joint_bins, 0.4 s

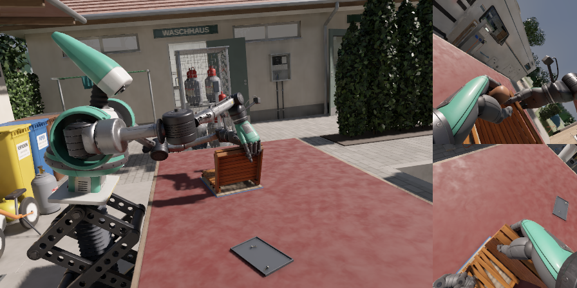R joints 104 14 -84 68 73 -93 125, 635 -4 166, 3 47 -88, 37 -82 -43, 0, tips 22 45 124, 20 65 122, 3 54 127, -12 53 120, -28 103 103. L joints 48 31 -24 79 120 -53 16, 618 89 206, -23 -97 1, -97 23 0, 17, tips 15 -31 124, 21 -63 126, 4 -63 125, -13 -63 121, -27 -65 109. Torso joints 180. Base. Camera 358 -1144 481, 12 97 -22, 99 -14 -9

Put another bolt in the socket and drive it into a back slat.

128 128 128 128 128 128 128 0 128 128 128 128 128 128 128 128 128 128 130 129 128 128 128 138 126 132 106 132 113 120 44 128 128 128 128 128 128 128 128 128 128 128 128 128 128 128 128 128 128 128
